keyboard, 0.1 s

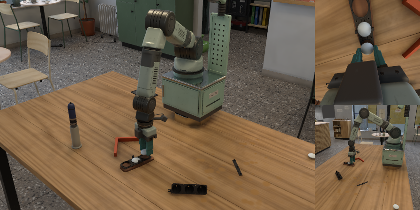R -60 832 1235, 1 100 0, -60 0 80, 36. Camera 883, -1 45 89, 100 1 0

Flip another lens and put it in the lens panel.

> x2
